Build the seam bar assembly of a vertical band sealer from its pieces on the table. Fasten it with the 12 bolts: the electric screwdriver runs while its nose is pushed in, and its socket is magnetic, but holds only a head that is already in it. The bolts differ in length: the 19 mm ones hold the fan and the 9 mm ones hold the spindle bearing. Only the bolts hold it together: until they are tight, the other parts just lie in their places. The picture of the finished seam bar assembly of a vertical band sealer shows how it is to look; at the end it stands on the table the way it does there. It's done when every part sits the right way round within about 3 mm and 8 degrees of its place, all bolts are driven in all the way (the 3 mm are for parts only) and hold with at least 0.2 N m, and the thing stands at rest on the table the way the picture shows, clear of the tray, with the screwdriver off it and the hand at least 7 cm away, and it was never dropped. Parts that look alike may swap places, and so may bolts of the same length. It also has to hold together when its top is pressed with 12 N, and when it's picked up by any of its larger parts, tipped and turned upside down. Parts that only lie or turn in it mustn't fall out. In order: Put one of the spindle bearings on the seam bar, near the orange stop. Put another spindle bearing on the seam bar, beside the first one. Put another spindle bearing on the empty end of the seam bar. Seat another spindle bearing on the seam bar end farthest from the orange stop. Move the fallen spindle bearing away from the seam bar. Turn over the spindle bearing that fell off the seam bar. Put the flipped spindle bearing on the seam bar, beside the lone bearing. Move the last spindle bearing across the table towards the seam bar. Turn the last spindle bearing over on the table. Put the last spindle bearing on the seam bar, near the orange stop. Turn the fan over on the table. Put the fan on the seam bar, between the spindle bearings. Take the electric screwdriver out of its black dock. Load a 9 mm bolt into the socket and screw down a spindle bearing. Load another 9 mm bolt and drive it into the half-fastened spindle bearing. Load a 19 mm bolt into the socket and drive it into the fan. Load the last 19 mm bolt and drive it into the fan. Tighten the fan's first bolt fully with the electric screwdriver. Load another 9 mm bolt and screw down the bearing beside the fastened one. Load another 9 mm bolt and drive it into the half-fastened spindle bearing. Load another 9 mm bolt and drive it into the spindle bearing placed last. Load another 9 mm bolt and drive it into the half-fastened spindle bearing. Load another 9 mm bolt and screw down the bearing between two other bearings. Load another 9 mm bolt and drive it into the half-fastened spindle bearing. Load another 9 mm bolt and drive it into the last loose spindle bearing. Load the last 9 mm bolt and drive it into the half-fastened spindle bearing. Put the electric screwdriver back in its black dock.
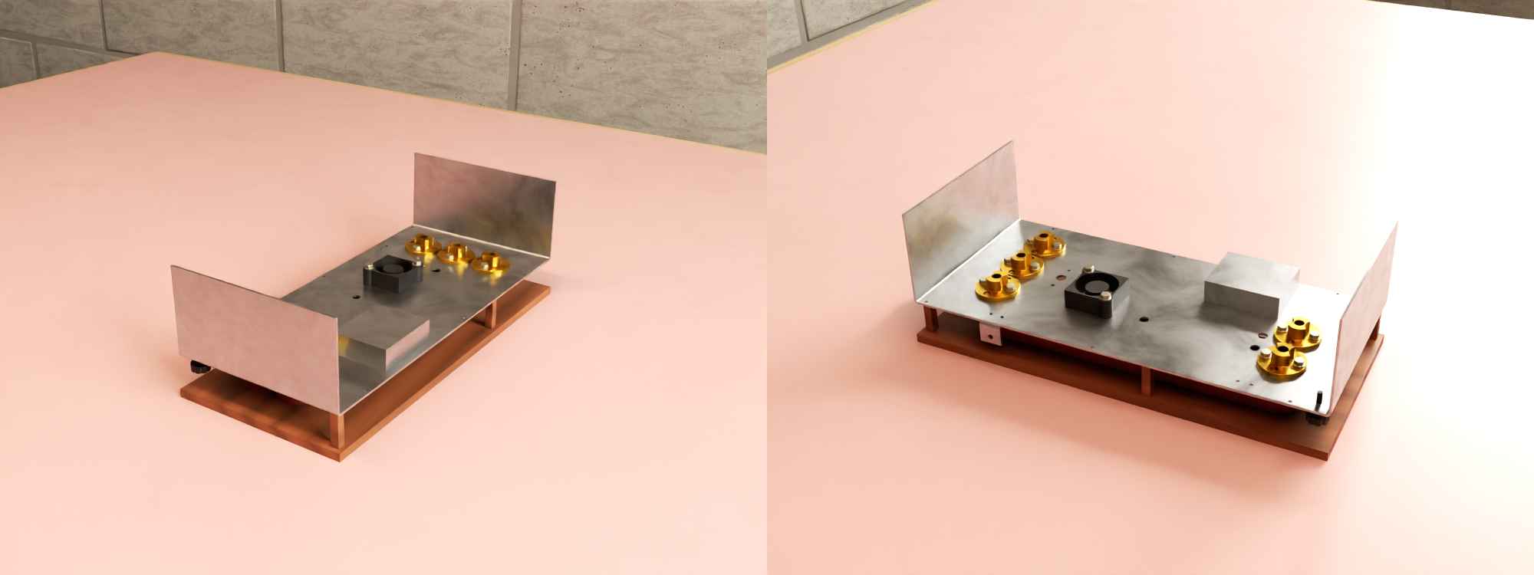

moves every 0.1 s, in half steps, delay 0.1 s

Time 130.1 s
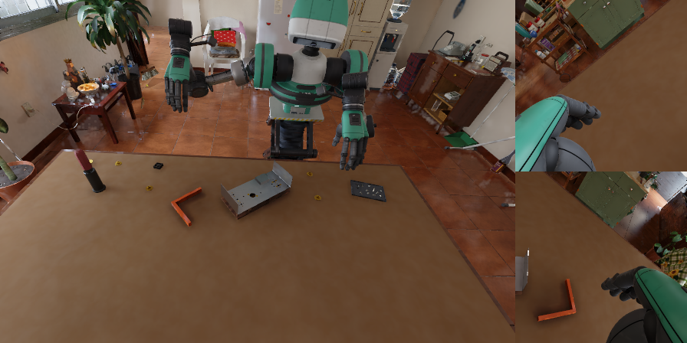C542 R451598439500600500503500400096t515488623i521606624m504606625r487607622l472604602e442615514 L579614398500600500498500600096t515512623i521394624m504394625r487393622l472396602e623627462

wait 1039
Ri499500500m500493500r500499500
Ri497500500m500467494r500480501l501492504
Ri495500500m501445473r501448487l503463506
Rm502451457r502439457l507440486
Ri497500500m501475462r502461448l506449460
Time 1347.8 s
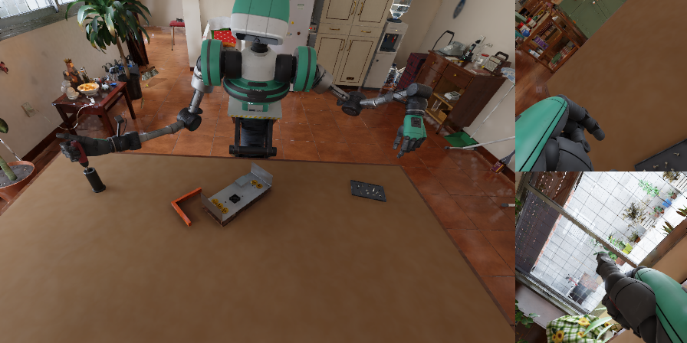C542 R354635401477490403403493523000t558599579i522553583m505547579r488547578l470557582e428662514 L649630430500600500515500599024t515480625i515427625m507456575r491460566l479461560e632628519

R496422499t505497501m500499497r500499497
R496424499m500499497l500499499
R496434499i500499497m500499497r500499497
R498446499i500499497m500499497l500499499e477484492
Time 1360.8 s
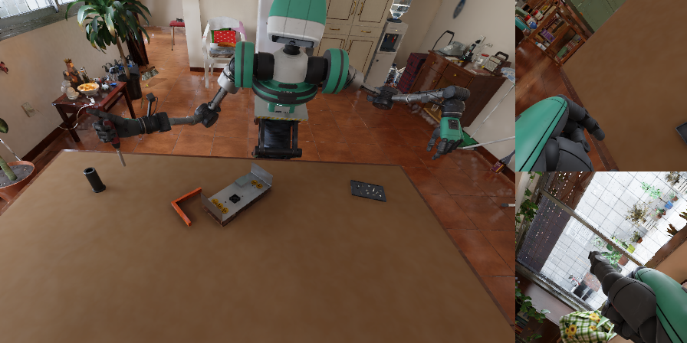C542 R387613402477490403403493524000t566594579i522542574m505536566r489535566l471547574e450654514 L684630431500600500515500599024t515480625i515427625m507456575r491460566l479461560e670620526

Le510464521
hold
Rm500501496
hold
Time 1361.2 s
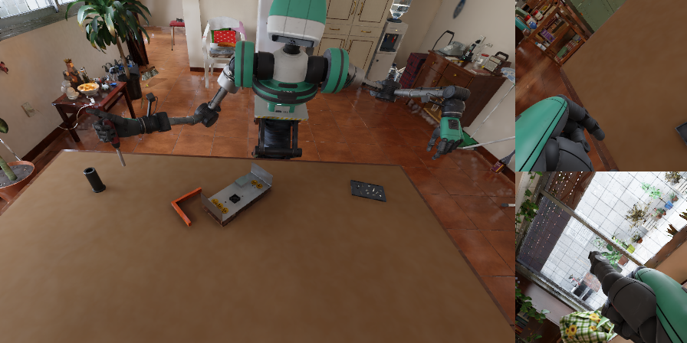C542 R387613402477490403403492524000t566594579i522542574m505536566r489535566l471547574e451654514 L684630431500600500515500599024t515480625i515427625m507456575r491460566l479461560e672614530

hold
Ri500500496
hold
hold
Rr500500497
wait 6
Lt500502500i500496501
Lt500512502i500486502
Lt500523501i500477501
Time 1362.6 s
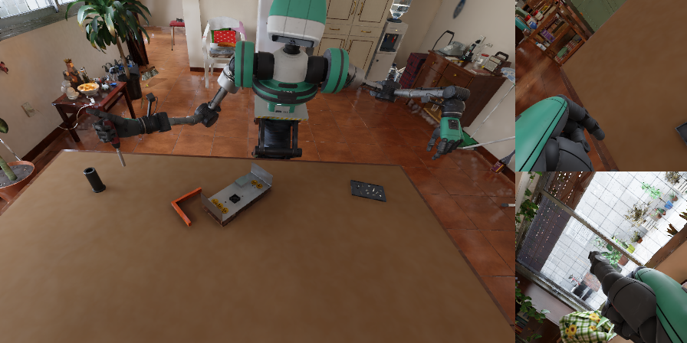C542 R387613402477490403403493524000t566594579i522542574m505536566r489535566l471547574e451654514 L684630431500600500515500599024t515480625i515426626m507456575r491460566l479461560e672614530

Lt500527498i500476498
Lt500519496i501483496
hold
Lt500504499
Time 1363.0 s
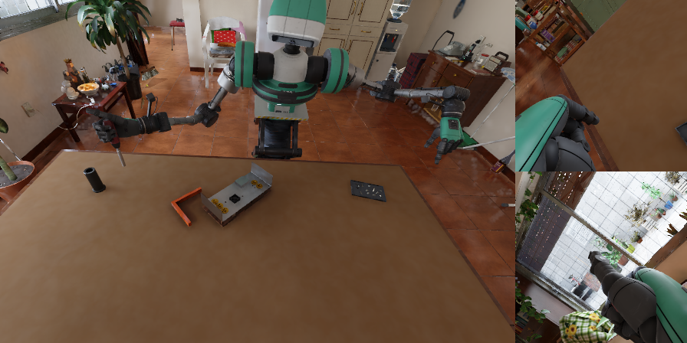C542 R387613402477490403403493524000t566594579i522542574m505536566r489535566l471547574e451654514 L684630431500600500515500599066t515508624i515399625m507456575r491460566l479461560e672614530

hold
hold
hold
hold
hold
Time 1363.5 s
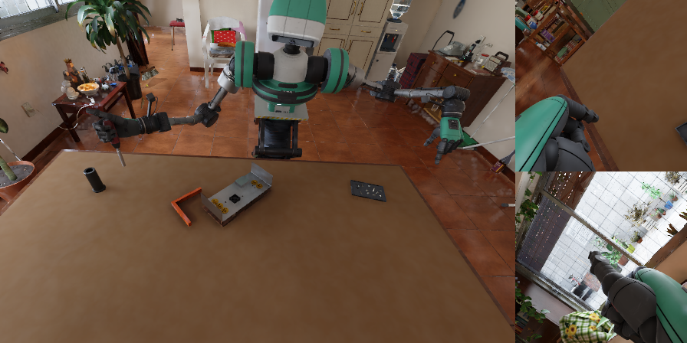C542 R387613402477490403403493524000t566594579i522542574m505536566r489535566l471547574e451654514 L684630431500600500515500599071t515512623i516397625m507456575r491460566l479461560e672614530

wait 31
R501494496 L500502500t500497501i499503501
R504480472500494500500 L496510499t500491502i499509501
R511462447502488501500 L492518502501500503500t500489501i500512500
R528450432502480501500 L489522502502502504500t500488500i500510496
R550448435503478499500 L487524501502502504500t500491497i500509490
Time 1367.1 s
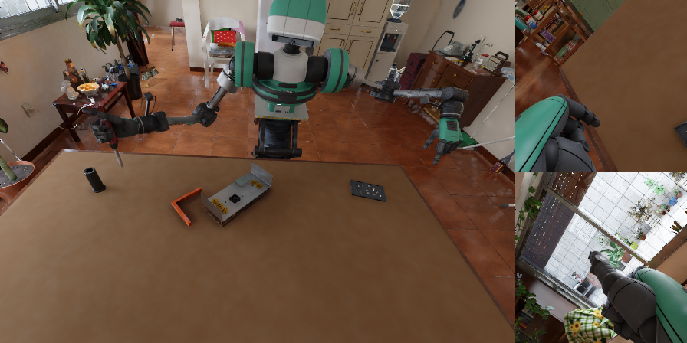C542 R388610396481490402402492520000t566594579i522542574m505536566r489535566l471547574e448652511 L683632431499600500515500599057t515504625i515407626m507456575r491460566l479461560e672615530

R580458459503476499500 L490526501502502504500t500491492i501511483e500502507
R603470486502478501500m500501496 L492526502501502506500t500488484i501510487
R615484504502478501500 L492526502t500490486i501510493
R617484508500478500500r500501497 L489524502501500506500t501490490i501510498
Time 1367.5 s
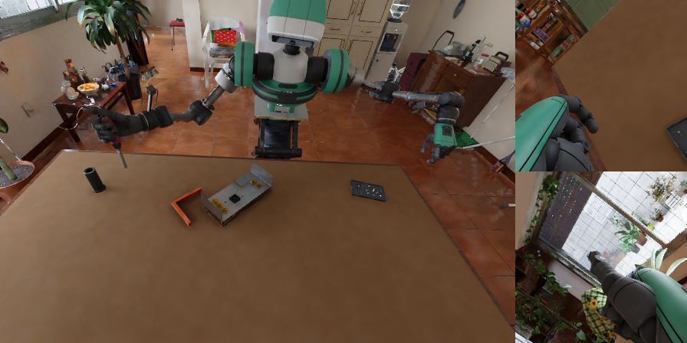C542 R403602387496491401400492505000t566594579i522542574m505536566r489535566l471547574e444648508 L681637431496600502517499599035t516489616i516422609m507456575r491460566l479461560e672616531

R617488508500478500500i500500496 L489526502502500504500t501489496i501511499
R616490505502480501500e513514509 L489526502502502504500t501490499i501512500
R618488504502480501500 L487528501502502504500t501491500i500505500
R616488503502478501500 L487528501t501494500i501504500
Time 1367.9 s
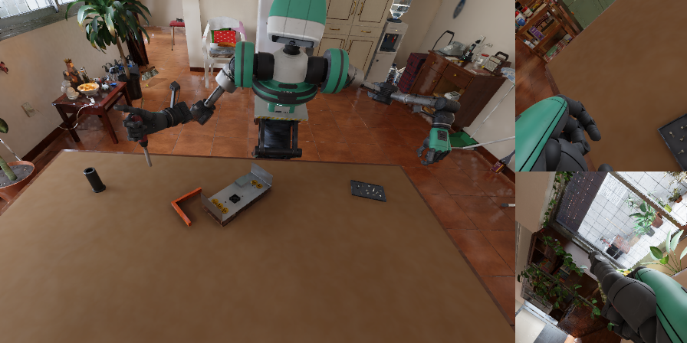C542 R427600389510490401401492491000t566594579i522542574m505536566r489535566l471547574e446650511 L679643431494600503517498599015t516476606i518436608m507456575r491460566l479461560e671618532

R615488504500478500500m500501496 L487526501501502503500t501494500
R614490506500478500500 L487526501501502506500t500501499i501503499m500500499
R615490507502480501500 L489524502t500496497i501509496m500500497r499500498l500500498
R617488508501480503500 L490526501502500504500t501489494i502514492r500500497
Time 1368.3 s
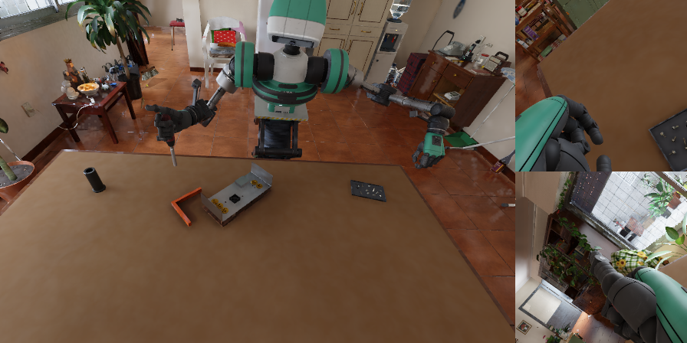C542 R451598390524490403403492477000t566594579i522542574m505535566r489535566l471547574e448652511 L676648431491599504518498598006t518469607i519440608m507456574r491460566l479461560e670619532

R616486510501478503500e521510483 L490526501502502504500t502487494i503513493m500500497r500500497l501500497
R615486511502478501500 L492526502t501492497i501505498m500500497r500500497
R614486513500478500500 L492526502499502504500t499504504i498491505m500500502r500500502l500500502
R614486513500480500500 L489526502m500500502r500500504l500500502
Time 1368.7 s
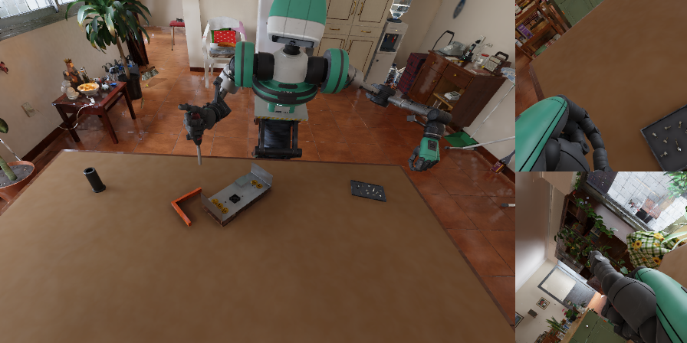C542 R475595392537491408407491464000t566594579i522542574m505535565r489535566l471547574e452654507 L674653431488599505519497598000t518461603i520450603m507456570r490460562l479461557e670621533

R615488511500480500500m500501496 L489526502502500504500
R616490510502478501500 L486526503502500504500m499500502l500500501
R616488510501478503500 L487526501502502504500
R616486510501478503500 L488526499502502504500e500500500
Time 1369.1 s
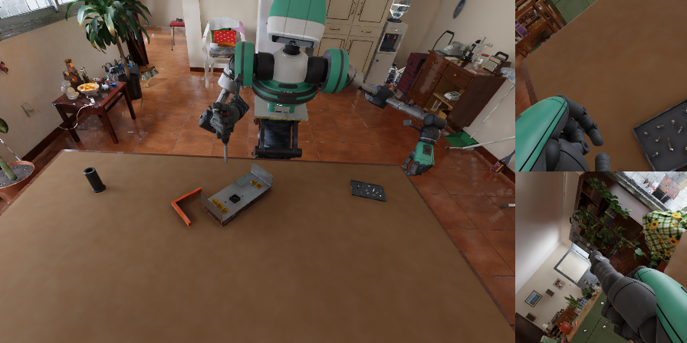C542 R498593395549490414413491451000t566594579i522542574m505535565r489535566l471547574e458655501 L671659432486599506520497598002t517465606i518441608m506456573r490460566l479461559e669623533

R615488511502478501500 L490526501502502504500m500500501
R615490511502478501500 L490526501501500506500
R615492511501480503500m500501496 L490526501
R615492511499480502500 L490526501501502503500
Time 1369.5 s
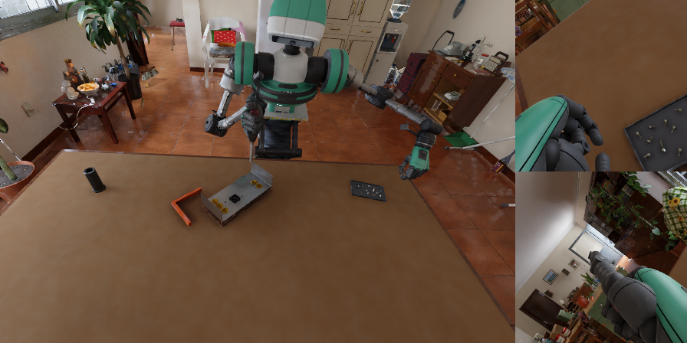C542 R519591397560491421420491441000t566594579i522542574m505535565r489535566l471546574e467656493 L669664432483598508521496598002t517466606i518441608m506457574r490460566l479461559e669623533

R615490511502478501500e559498469 L489526502501502503500
R617486513502478501500 L489526502501502506500
R617482513502478501500e544480455 L489526502
R615484514500478500500e519460438 L490526501502502504500
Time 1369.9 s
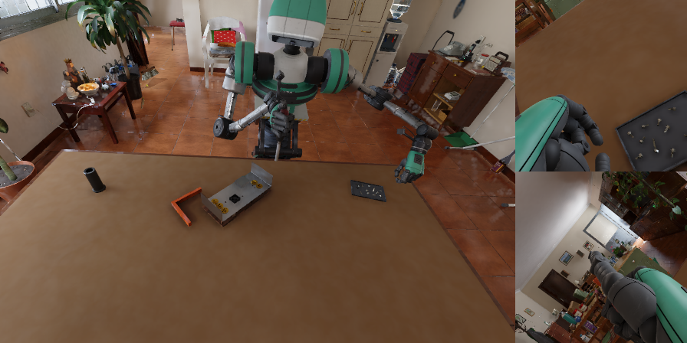C542 R546589400572491431431491429000t566594579i522541574m505535565r489535566l471546574e479655486 L667670432480598509522496597002t517466607i518441608m506457574r490460566l479461559e668625533

R613486515502480501500e517456439 L489526502502502504500
R613488515501480503500m500501496 L490526501
R614486516501478503500 L489526502499500504500
R614486516501478503500r500500497 L491526503502500504500
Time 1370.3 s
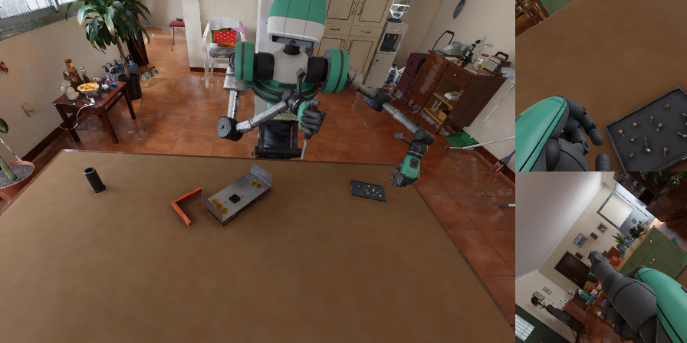C542 R567587403580491440440491421000t566594579i522541574m505535565r489535566l471546574e486648476 L665675432478597510523495597002t517466607i518441608m506457574r490460566l479461559e667626532

R613484515502478501500 L493522503501500503500
R605486519502478501500e553470475 L497520501
R589490543500478500500m500501496r500501497l500499499e525468473 L498518499e501500498
R566494568499478502500i500500496 L498518499
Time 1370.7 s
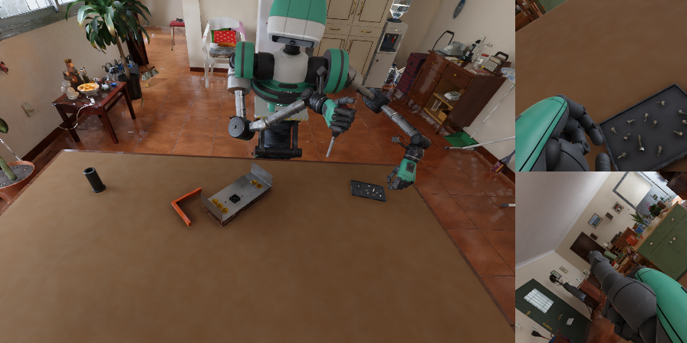C542 R593584407589492455454491411000t566594579i522541574m505535565r489535565l471546574e498643471 L663680432476596511524495597002t517466607i518441608m506457574r490460566l479461559e666628532

R533496580501480503500 L499516502
R511498574502484501500l500499498 L499516502500500500500
R500498548502490501500m500501496
hold
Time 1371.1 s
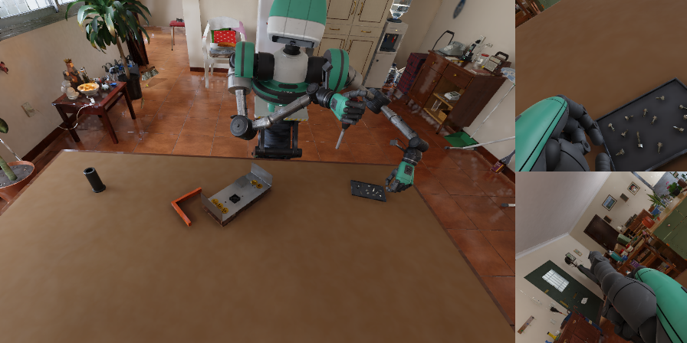C542 R602583420594492466465490407000t566594579i522541574m505535565r489535565l471546574e499642470 L663683432476596511524495597002t517466607i518441608m506457574r490460566l479461559e666629532

Rr500501497
hold
R498498499499500502500
hold
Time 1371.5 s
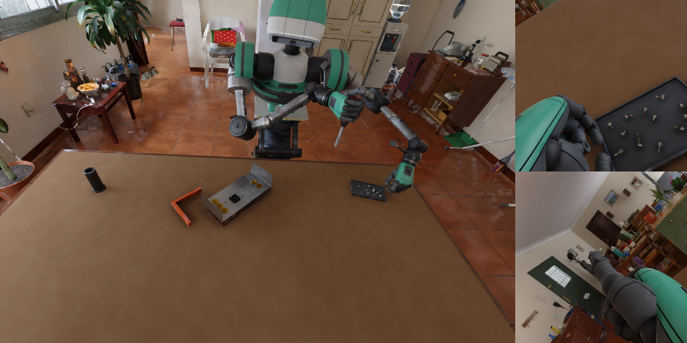C542 R602584424595493469468491406000t566594579i522541574m505535564r489535565l471545573e499642470 L663684432476596511524495597002t517466607i518441608m506457574r490460566l479461559e666629532

R499498502m500501496
hold
hold
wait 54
L499506502
